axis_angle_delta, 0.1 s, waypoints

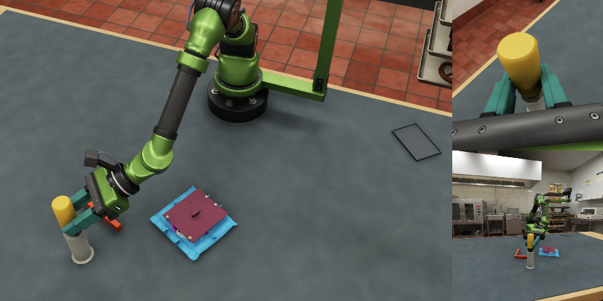R 578 -153 140, 62 -63 -46, -71 -70 0, 37. Camera 990 333 993, -61 -23 -76, -35 94 0

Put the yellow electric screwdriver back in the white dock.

rotation: -0.54 -0.80 -0.28 0.1; gripper: 5.4
